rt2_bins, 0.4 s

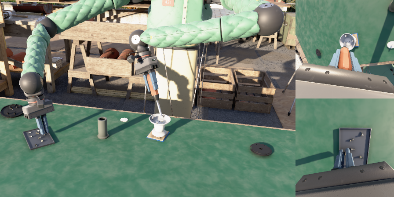R 824 -462 28, 13 21 -97, 84 -54 -1, 8. L 661 -33 203, 34 37 -87, -55 -67 -50, 29. Base. Camera 1753 144 668, -89 -16 -42, -19 98 3

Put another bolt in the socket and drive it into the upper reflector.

0 128 128 122 128 128 126 234 128 128 128 128 128 128 255 128 128 128
